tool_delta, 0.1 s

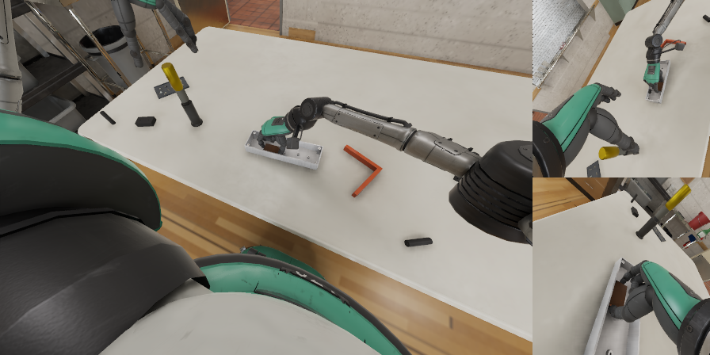R -11 482 380, -6 100 3, -91 -7 42, 31, tips 15 15 125, 15 79 125, 6 44 68, -10 41 61, -22 41 55. L -224 189 413, 0 100 0, -91 0 -42, 96, tips 15 12 123, 21 -106 124, 4 -106 125, -13 -107 122, -28 -104 102. Base. Head 26 54. Camera 505, -5 87 48, 100 6 0

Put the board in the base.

R499499502500500500485t500504500i500497500m500500500r500500500l500500500
